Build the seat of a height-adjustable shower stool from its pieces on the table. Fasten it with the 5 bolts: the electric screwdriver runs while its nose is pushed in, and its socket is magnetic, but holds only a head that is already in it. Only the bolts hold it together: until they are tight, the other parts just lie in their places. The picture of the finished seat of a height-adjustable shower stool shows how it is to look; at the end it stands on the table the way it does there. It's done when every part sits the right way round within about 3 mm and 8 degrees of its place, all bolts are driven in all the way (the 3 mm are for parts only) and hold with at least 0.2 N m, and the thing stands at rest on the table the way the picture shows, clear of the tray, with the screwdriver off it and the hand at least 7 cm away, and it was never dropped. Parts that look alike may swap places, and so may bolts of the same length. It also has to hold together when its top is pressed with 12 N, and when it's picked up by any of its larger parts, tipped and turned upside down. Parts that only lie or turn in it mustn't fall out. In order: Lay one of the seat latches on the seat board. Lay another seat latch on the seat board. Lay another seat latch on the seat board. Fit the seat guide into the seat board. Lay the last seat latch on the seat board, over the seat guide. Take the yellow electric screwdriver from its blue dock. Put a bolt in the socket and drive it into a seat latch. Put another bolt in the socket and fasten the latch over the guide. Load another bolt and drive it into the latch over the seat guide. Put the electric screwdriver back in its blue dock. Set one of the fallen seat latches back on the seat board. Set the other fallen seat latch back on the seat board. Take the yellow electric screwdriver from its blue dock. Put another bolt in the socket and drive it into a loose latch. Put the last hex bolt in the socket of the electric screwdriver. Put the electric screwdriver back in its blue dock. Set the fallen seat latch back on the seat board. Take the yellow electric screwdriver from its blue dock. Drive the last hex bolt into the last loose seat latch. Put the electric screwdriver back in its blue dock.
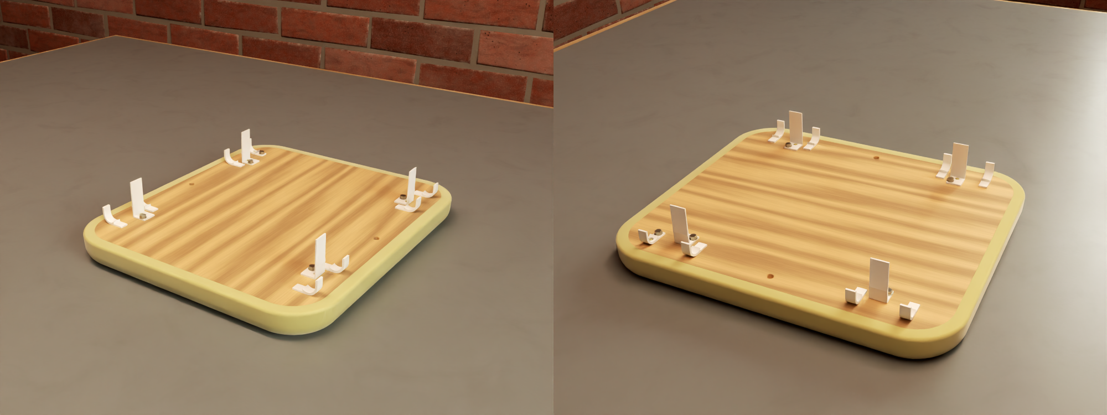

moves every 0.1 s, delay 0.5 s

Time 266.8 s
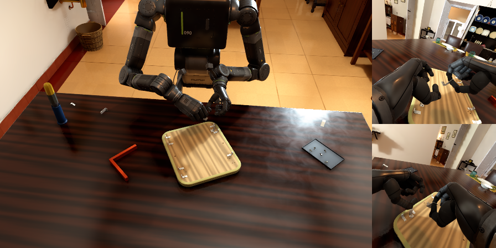C542 R516700477543590504569471433000t517539606i519551608m507545563r490543556l478542551e431692543 L527700483446555436434521573012t517473606i518433608m506457574r490460566l478461559e595706575

R481506495494484505500 L498504496503511486500
R481506495493484505500 L498504496503511485500
R481506496493484505500 L498504496502511485500
R481507497494483505500 L497504497503511485500
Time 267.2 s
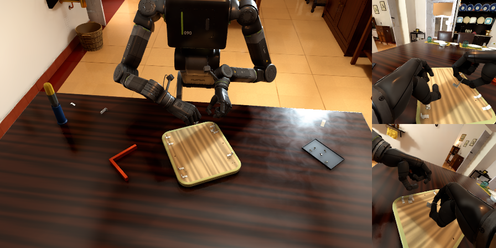C542 R506704475535594506584472454000t517539606i519551608m507545563r490543556l478542551e427687540 L526702481451569447453530583013t517473606i518433608m506457574r490460566l478461559e601703566

R480507497494484505500 L497503497503511485500e505488476
R480507496494484505500 L497503497503511485500
R480508496494484505500 L497504496503511485500
R482509497494485505500 L497504497503511485500
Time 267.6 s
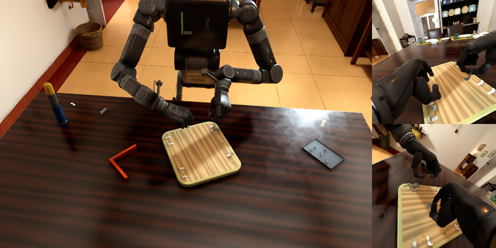C542 R498707473526596504594475478000t517539606i519551608m507545563r490543556l478542551e425683536 L526705479460581457474534590013t517473606i518433608m506457574r490460566l478461559e605699557

R485513497495488504500 L496504497502511486500
R490518498497492503500 L496504497502510486500
R495520500498496502500 L496504497503511485500
R498517501 L497504497503511485500
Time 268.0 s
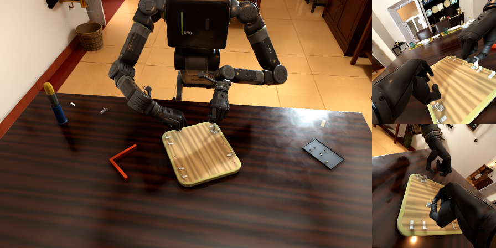C542 R488711471518598501598481503000t517539606i519551608m507545563r490543556l478542551e425679532 L525707478473590466496534594013t517473606i518433608m506457574r490460566l478461559e607694547

R499510501 L497504497503511485500
L496504497503511486500e494489480
L497504497503511485500
L497505497502510485500
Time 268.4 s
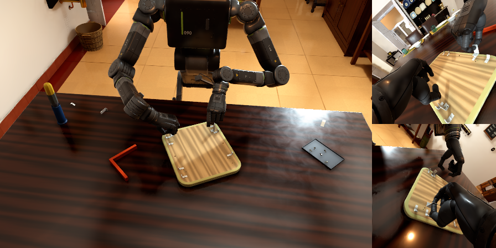C542 R482717469513599497597488522000t517539606i519551608m507545563r490543556l478542551e426676529 L524709476488595473518529594013t517473606i518433608m506457574r490460566l478461559e606691539

L497505498502510486500
L496504498502510487500
L498503498502508490500
L498502499502505493500
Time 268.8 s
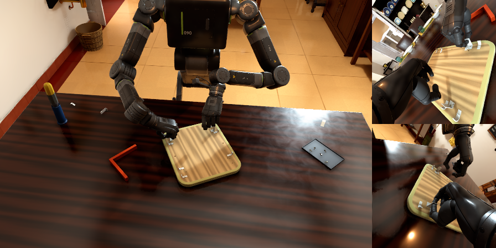C542 R481722469512599496597489523000t517539606i519551608m507545563r490543556l478542551e427678530 L523711475505597478539519590013t517473606i518433608m506457574r490460566l478461559e603686531

hold
hold
hold
hold
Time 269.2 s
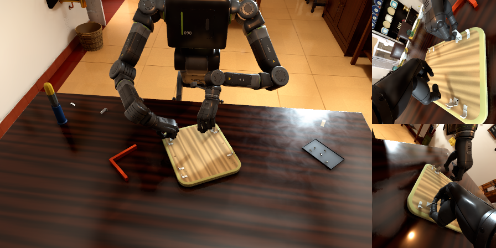C542 R481722469512599496597489523000t517539606i519551608m507545563r490543556l478542551e426678530 L522714473523595479554506584013t517473606i518433608m506457574r490460566l478461559e599683524

hold
hold
hold
hold
hold
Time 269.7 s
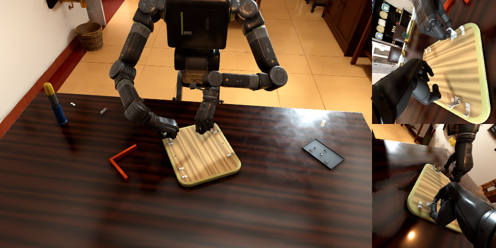C542 R481722469512599496597489523000t517539606i519551608m507545563r490543556l478542551e426678530 L522714473528594479558501581013t517473606i518433608m506457574r490460566l478461559e598682522

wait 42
Ri503487490
hold
hold
hold
hold
hold
hold
hold
Rt503513492
hold
hold
R501500501
R503503500501501500500
R504504500
hold
hold
hold
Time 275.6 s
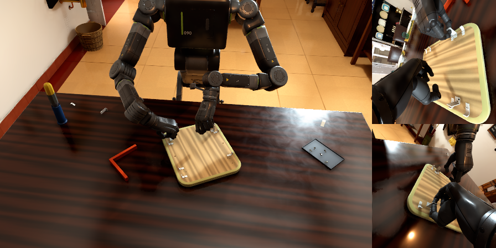C542 R481722469512599496597489523000t517539606i519551608m507545563r490543556l478542551e426678530 L522714473528594479558501581013t517473606i518433608m506457574r490460566l478461559e598682522

hold
hold
hold
hold
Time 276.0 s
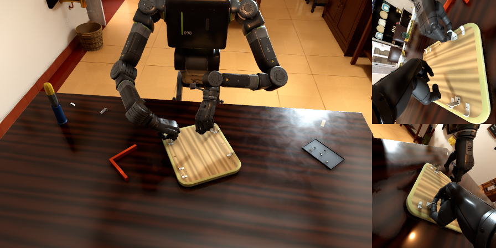C542 R482723469512599497597489522000t517539606i519551608m507545563r490543556l478542551e428678530 L522714473528594479558501581013t517473606i518433608m506457574r490460566l478461559e598682522

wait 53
R500499501500501500500
R500499500
R500500500500501501500
R501500500
R501501501
hold
R500500501
R500500501
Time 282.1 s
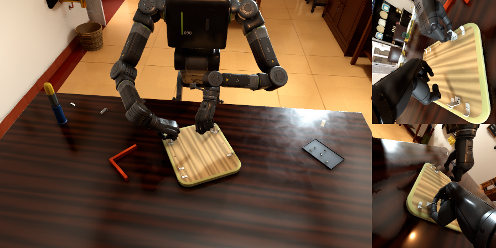C542 R482723469512599497597489521000t517539606i519551608m507545563r490543556l478542551e427678530 L522714473528594479558501581013t517473606i518433608m506457574r490460566l478461559e598682522

hold
R500501501
hold
hold
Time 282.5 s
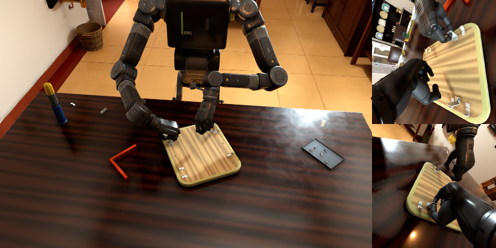C542 R482724469511599497597489520000t517539606i519551608m507545563r490543556l478542551e428678530 L522714473528594479558501581013t517473606i518433608m506457574r490460566l478461559e598682522

R500500501
hold
Rt503513493
R500501501
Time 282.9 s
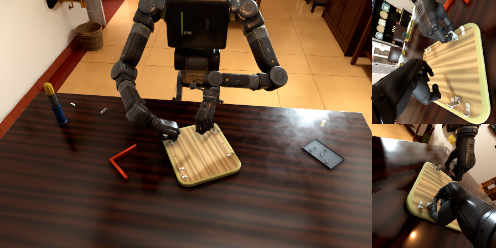C542 R482725469511599497597489520000t517539606i519551608m507545563r490543556l478542551e428678530 L522714473528594479558501581013t517473606i518433608m506457574r490460566l478461559e598682522

hold
hold
L500499501
hold
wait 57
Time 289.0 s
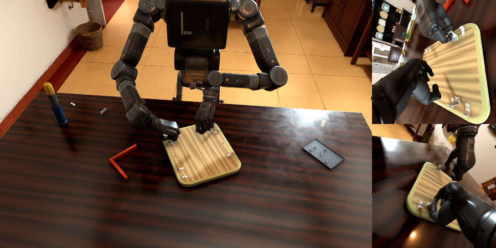C542 R482725469511599497597489520000t518539606i519551607m507545563r490543556l478542551e428678530 L522714473528594479558501581013t517473606i518433608m506457574r490460566l478461559e598682522

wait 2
Rt502511494i502488491
Rt502509496i502491493
R500500500t501506498i501494496
Rt500502499i500498499
Rt500499500i500500501
R500500501i500501500
Rt500498500i500502500
Rt500498500i500503500
Rt500498500
Rt500499500i499504500m500499503r500499502l500499501
